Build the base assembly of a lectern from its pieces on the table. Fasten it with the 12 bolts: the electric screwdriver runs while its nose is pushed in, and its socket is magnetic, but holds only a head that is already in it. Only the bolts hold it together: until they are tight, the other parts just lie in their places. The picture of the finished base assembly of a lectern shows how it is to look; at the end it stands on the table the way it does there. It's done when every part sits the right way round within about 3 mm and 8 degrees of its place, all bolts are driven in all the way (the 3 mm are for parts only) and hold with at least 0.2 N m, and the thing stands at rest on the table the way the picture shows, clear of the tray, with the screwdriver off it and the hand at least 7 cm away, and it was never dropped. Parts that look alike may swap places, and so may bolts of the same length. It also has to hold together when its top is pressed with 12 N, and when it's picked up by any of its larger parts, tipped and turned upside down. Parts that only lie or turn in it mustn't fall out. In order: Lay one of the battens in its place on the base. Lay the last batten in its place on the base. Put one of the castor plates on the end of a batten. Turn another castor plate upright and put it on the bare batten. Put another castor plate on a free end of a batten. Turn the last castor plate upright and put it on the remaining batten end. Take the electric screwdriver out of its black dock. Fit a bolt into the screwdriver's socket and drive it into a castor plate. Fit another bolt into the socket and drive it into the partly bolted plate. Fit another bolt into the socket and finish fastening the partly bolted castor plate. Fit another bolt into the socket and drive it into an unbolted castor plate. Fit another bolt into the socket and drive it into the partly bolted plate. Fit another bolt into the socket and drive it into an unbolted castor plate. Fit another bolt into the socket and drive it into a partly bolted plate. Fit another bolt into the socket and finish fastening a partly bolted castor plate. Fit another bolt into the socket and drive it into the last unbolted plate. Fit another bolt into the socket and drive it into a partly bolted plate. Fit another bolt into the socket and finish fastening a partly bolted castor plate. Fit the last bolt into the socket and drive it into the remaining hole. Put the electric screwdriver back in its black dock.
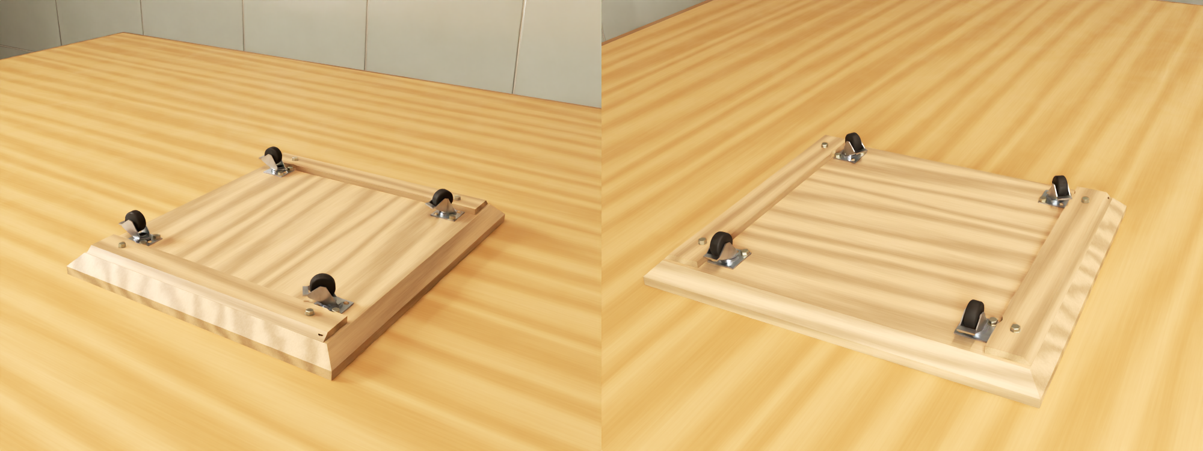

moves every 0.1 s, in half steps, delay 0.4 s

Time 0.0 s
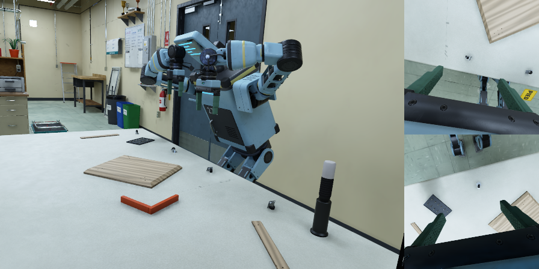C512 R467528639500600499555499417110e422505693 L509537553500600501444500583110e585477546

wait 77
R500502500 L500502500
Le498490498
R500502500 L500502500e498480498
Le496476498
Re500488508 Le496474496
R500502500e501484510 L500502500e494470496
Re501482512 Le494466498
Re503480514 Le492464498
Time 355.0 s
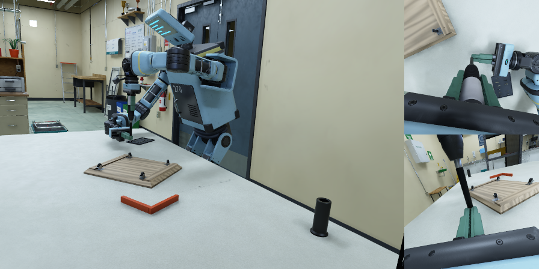C512 R416584614569505427427500431002e405564725 L416549615501600500445501583031e476487568

hold
hold
hold
hold
hold
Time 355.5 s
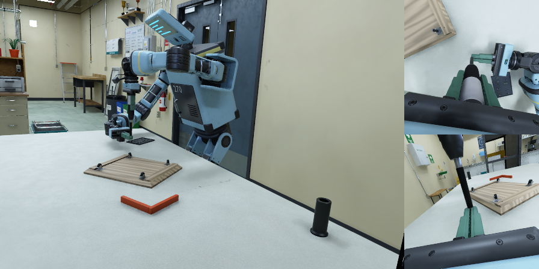C512 R416584614569505427427500431002e405564725 L415548615501600500445501583031e476487568

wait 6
R500498500498500500515
R500498500498500500510
hold
hold
L500496502
L502490502
L502480502
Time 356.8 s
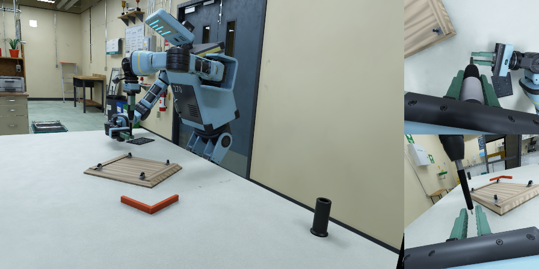C512 R416583614569504427427499431012e405564724 L415549615501600500445501583031e476487568

R500502500 L500470500
L498468500
L498474498
L500482500
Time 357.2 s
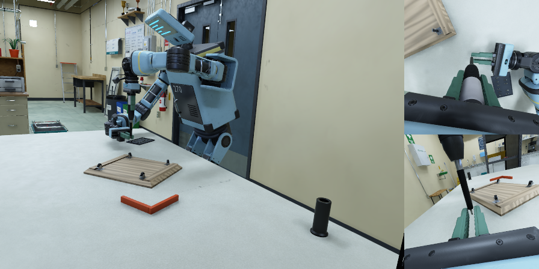C512 R416584614569504427427499431012e405564724 L416547615501600500445501583031e476486568

hold
hold
hold
hold
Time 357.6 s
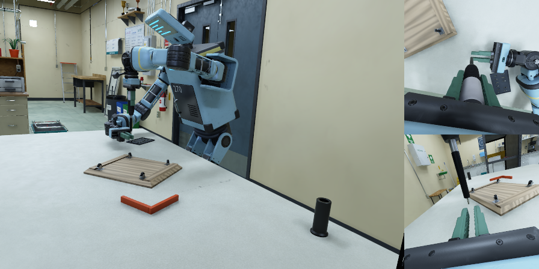C512 R416584614569504427427499431012e405564724 L415542615501600500445501583031e477484568

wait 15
R500500502502498500503 L500498498
R503504512508498508500 L499500490
R504506528517496517500 L501504478
R505508550528492528495 L502508460
R506514570538490540500 L501510442
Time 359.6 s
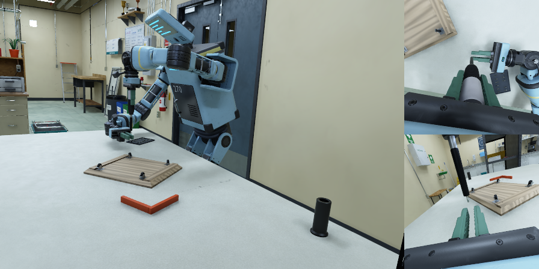C512 R416584614569504428428500431012e405564724 L415541615501600500445501583031e477484568

R507520586547488549500 L500514430e533506480
R508520598551486557500 L501514422
R506520608554486561500 L503512416
R503516612554486563500 L505512414
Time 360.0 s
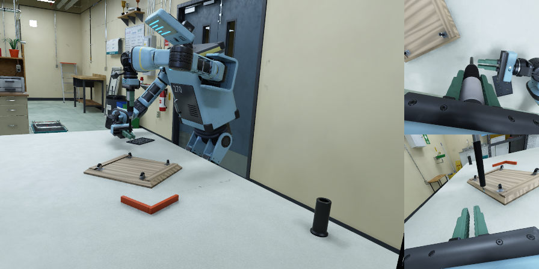C512 R417586624568533435431499427009e395559735 L416543607501600500445500583031e481486566

R499514612552486565500 L503518422
R494510609548486565500 L502518434
R492512597542488558500 L501520454
R493514579535490548500 L500518474e506504498
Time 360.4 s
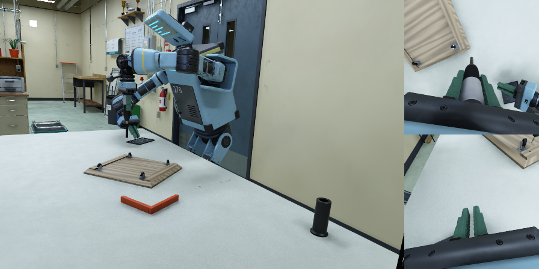C512 R418590647547580463439499421009e380543744 L416547589501600500445500583031e488488562

R495516554526492535500 L501514490
R496516532515496521500 L500508498
R499516516509498510500 L500506502
R500512506
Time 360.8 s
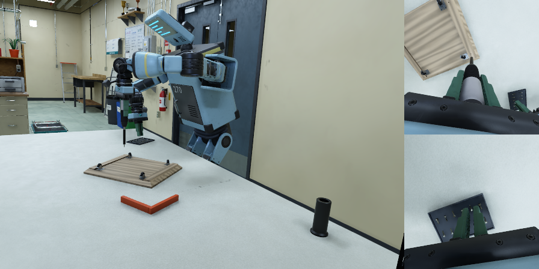C512 R417593668510599492446499416009e376536740 L417551578501600500445500583031e491491560

hold
hold
hold
hold
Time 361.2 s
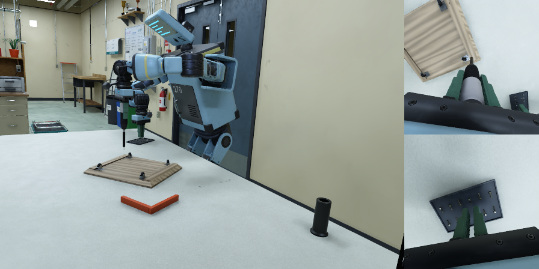C512 R416596672500600500448499415009e376537738 L417553578501600500445500583031e491491560

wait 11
R500502500
hold
hold
hold
hold
hold
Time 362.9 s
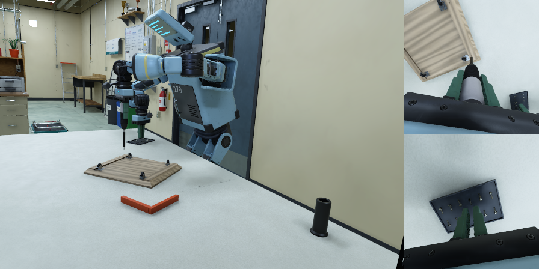C512 R416596672500600500448500415009e377537738 L417553578501600500445500583031e491491560

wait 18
R502502500 L500502500
R502508498 L500508500
R504516498500502500500 L500518500
R504520498 L500524500
R502522500 L500524500
R500522500 L502522500
R500518500 L502516502
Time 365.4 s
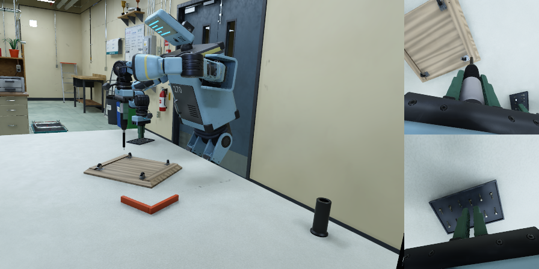C512 R417597672500600500448500415009e377538738 L417554578501600500445500583031e491492560

R500512500 L500510502
L500506500
hold
hold
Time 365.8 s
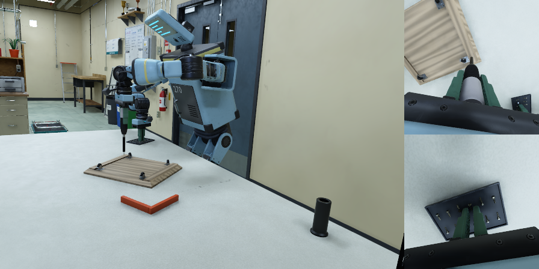C512 R417602671500600500447500415009e378540738 L417560578501600500445500583031e491495560

R500508500500502500491 L498500500
hold
L500498500
hold
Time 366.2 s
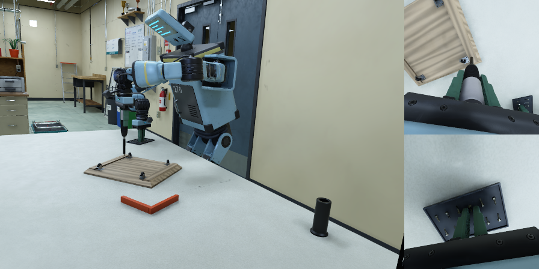C512 R417602671500600500447500415009e378540738 L417561578501600500445500583031e491495560

hold
hold
hold
hold
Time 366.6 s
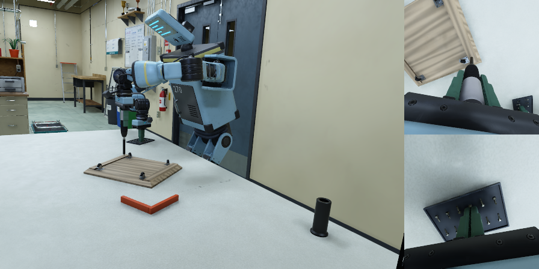C512 R417602672500600500446500416002e378540738 L417561578501600500445500583031e491496560

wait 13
R500506500 L500502500
R498502500 L500506500
R498496500 L500510500
R498488500 L500510500
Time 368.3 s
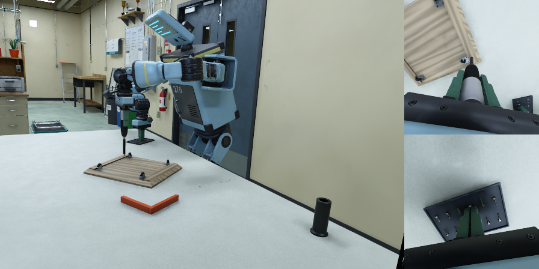C512 R417602672500600500446500416002e378540738 L417561578501600500445500583031e491495560

R502480496498500498500 L500514500
R501478490496500496500 L500518500
R501480482493502490500 L500518500
R500482474491504485500 L500516500
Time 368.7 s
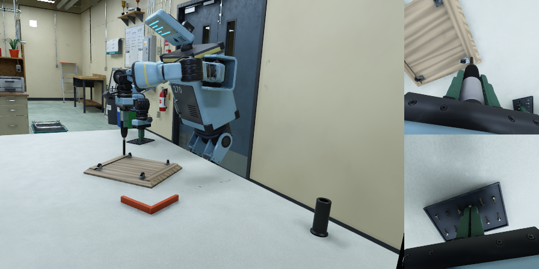C512 R417601672500600500446500416002e378539738 L417563578501600500445500583031e491496560

R500486464487504479500 L500518500
R501492456482504475500
R499494452480506473500
R499494450480506471500
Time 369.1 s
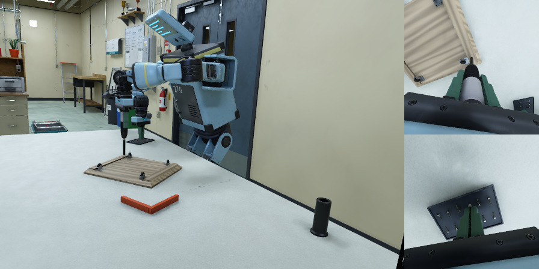C512 R417597668507600495445499416002e377538739 L417563578501600500445501583031e490497560

R499492448478506471500
R501490450478506473500
R501490450478506475500
R501490452478504473500 L502518498e502500500
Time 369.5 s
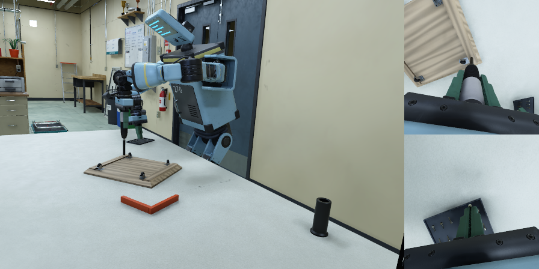C512 R418595658526595481442500419002e378540741 L417563578501600500445501583031e490497560

R499490452478506473500
R497490452478506473500
R497490452478506473500
R497488450478506475500
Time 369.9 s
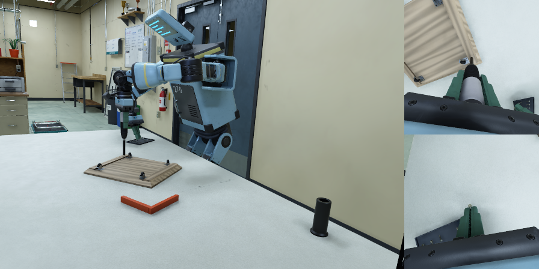C512 R418593647543583466439499421002e380543742 L417564578501600500445501583031e490496560

R497488450478506475500
R495488450476506475500
R495490450476506475500 L500518500
R495490452476506475500
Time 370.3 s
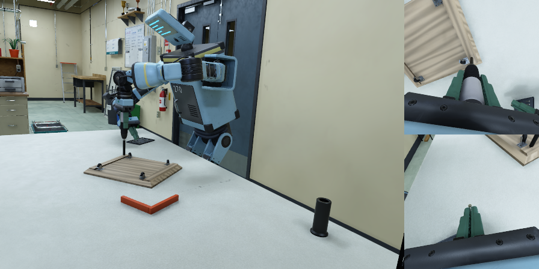C512 R418590637557567452435500424002e384548741 L417564578501600500445501583031e490496560

R495488452476506475500
R495486450476508475500
R495488454479506477500 L502518498
R496490462481506481500
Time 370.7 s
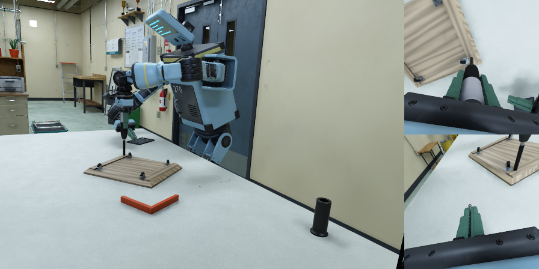C512 R417588627565546439432499427002e390555736 L417564578501600500445501583031e490496561

R496490470485504485500
R497494478489502491500 L500518500
R497498488494502494500
R500500494 L502518500
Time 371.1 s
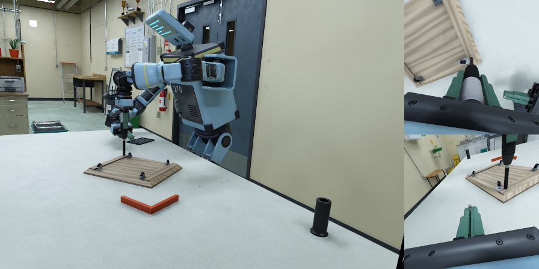C512 R416585617568523431429500430002e398561729 L417564578501600500445500583031e490496560

L502518500
hold
hold
L500518500
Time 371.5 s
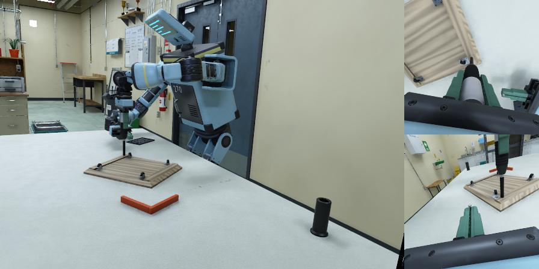C512 R416584614568516429428500431002e401562726 L417564578501600500445501583031e490496560

hold
hold
hold
hold
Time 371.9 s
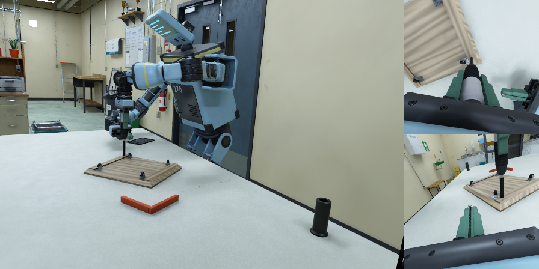C512 R416584614568516429428500431002e401562726 L417564578501600500445501583031e490496560

hold
hold
hold
hold
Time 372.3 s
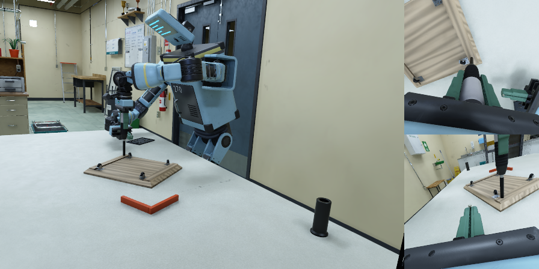C512 R416584614568516429428500431002e401562726 L417564578501600500445501583031e490496561

hold
hold
hold
hold
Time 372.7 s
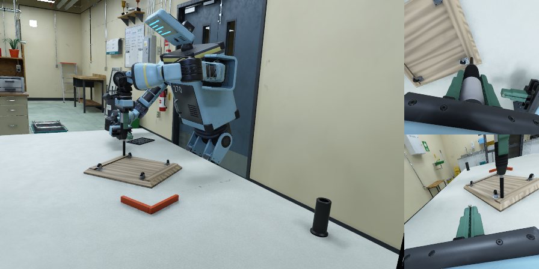C512 R416584614568516429428500431002e401562726 L417564578501600500444501583031e490496561

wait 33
L500510500
L500500500
R498500500 L500482500
L500464502
L499446512
L500442526
L499448544
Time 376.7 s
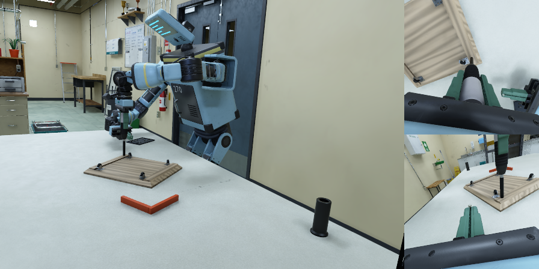C512 R416584614568516429428500431002e401562726 L417563578501600500445501583031e491496560

L496454560e481472509
L495458578
L495462590
L494464593
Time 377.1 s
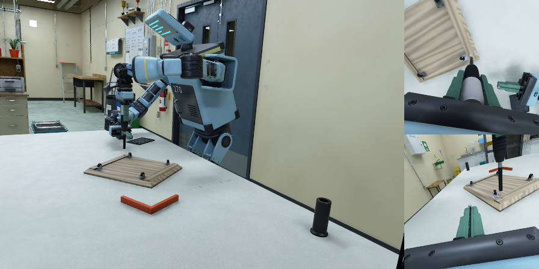C512 R416584614568516429428500431002e400562726 L417553582501600500445500583031e490491561

L493472585e459478524
L494480568
L495490550
L498498528
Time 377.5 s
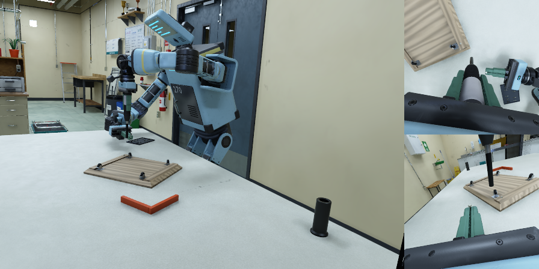C512 R416584614568516429428500431002e400562726 L415544599501600500445501583031e482486565

L501504512
hold
hold
hold
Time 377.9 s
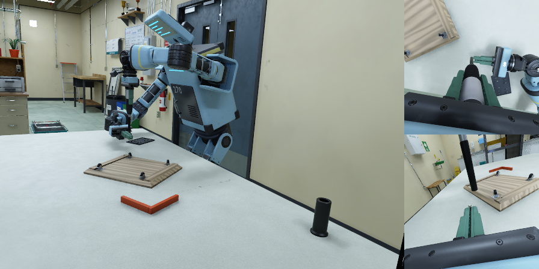C512 R416584614568516429428500431002e400563726 L414540613501600500445501583031e476483568

hold
hold
hold
hold
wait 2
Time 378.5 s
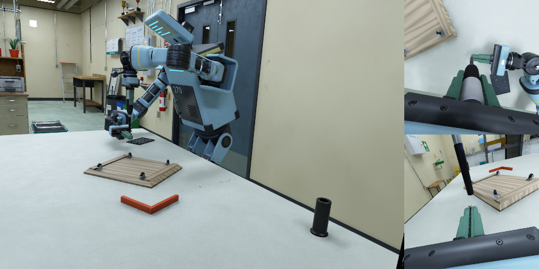C512 R416584614568516429428500431002e400563726 L414541613501600500445501583031e476484568

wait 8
L502502504
L504508508
L506512508
L506514504
L502514502
L500512502
L498510502
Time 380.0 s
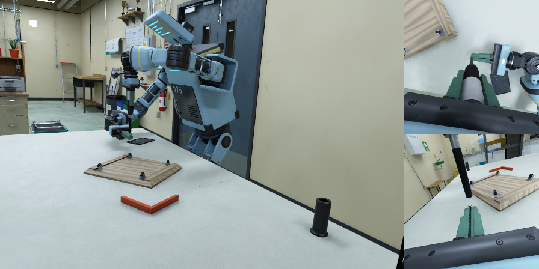C512 R416584614568516429428500431002e400563726 L415543615501600500445501583031e476485568

L498508498
L502504498
L506500500
L506500504
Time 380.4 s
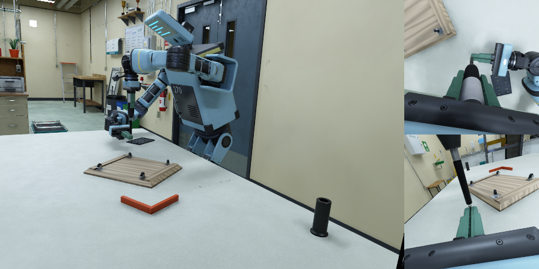C512 R416584614568516429428500431002e400563726 L415546615501600500445501583031e476486568

L500500506
R500498500 L496502506
L494502502
L496502498
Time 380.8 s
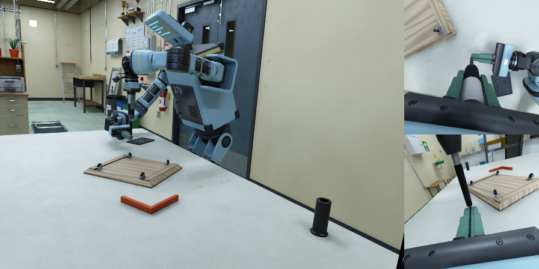C512 R416584614568516429428500431002e400563726 L416547615500600500445501583031e476487568

L502502496
hold
L502504500
L500508502
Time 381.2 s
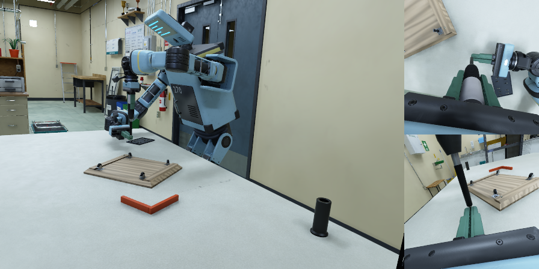C512 R416584614568517429428500431002e400563727 L415547615502600499445502583031e475487568

L498514504
R500496498496500496500 L498516502
R500494498489500491500
R502494498487500489500
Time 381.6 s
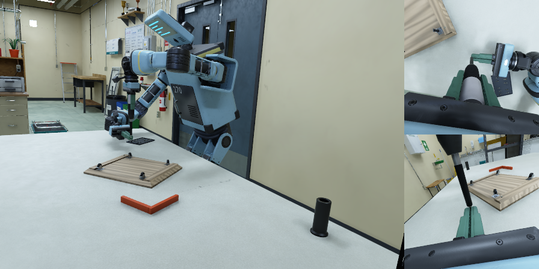C512 R416584614568517429428500431002e400563727 L416547615501600500445501583031e476487568

R502494498487500489500
R500494498489500491500 L500502502
L502498500
R500496500 L502498500
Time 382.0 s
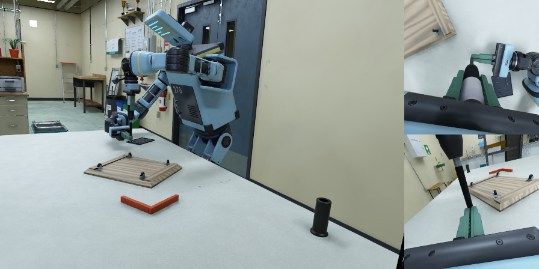C512 R416584614569510428428500431001e402564726 L415549615501600500445501583031e476488568

Le502494500
hold
hold
hold
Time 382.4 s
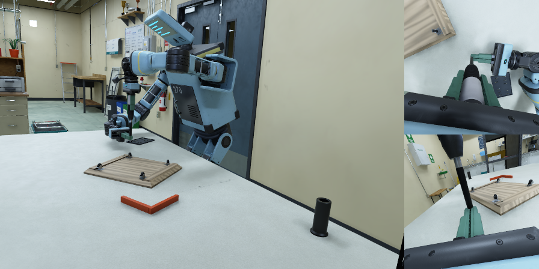C512 R416584614569505428428499431001e404565724 L415548615500600500445500583031e476487568

hold
hold
hold
hold
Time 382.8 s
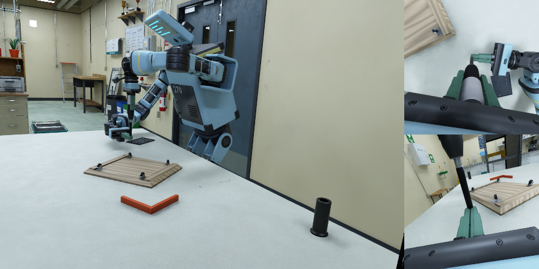C512 R416584614569505428428500431001e404565724 L415548615501600500445500583031e476487568

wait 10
R500498500498500498514
R500498500498500498511
R500500500500500500500
hold
L500498500
L500494500
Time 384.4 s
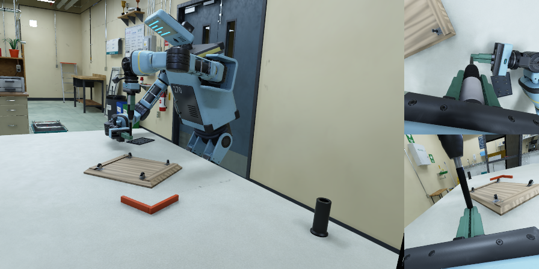C512 R416584614569504428428499431014e404565724 L415548615501600500445500583031e476487568

L500486500
R500500502 L500474500
L500466500
L500472500
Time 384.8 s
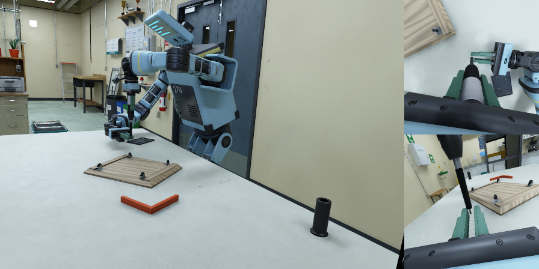C512 R416584614569504428428499431012e404565724 L415548615501600500445501583031e476487568

L500480500
hold
L500494500
hold
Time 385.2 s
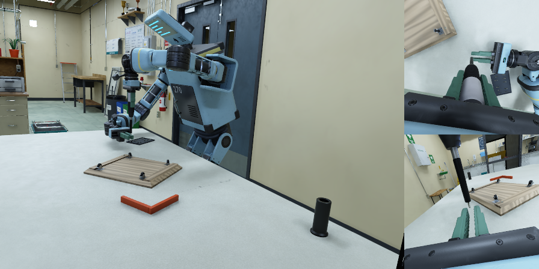C512 R416584614569504428428499431012e404565724 L415543615501600500445501583031e476484568

hold
hold
hold
hold
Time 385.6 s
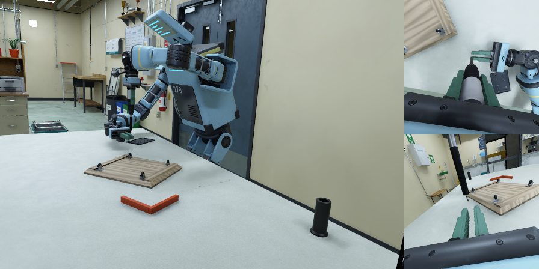C512 R416584614569504428428499431012e404565724 L415541615501600500445501583031e476484568

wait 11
R502500502502500500503 L500500498
R505502512506498506500 L501502490
R506506528513496513495 L503504476
R507510550524496525500 L505508456
R510514570532494532500 L506512438500498500500
R513516585540492540500 L507514423e543508477
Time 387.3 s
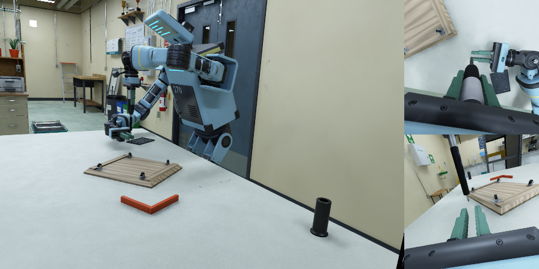C512 R416584615569507428428500431015e403565726 L415541614501600500445501583031e477484568

R514518595545492547500 L509518413
R512516601545490549500 L511520411
R510518606547490549500 L511522413
R508514608547490551500 L507520419
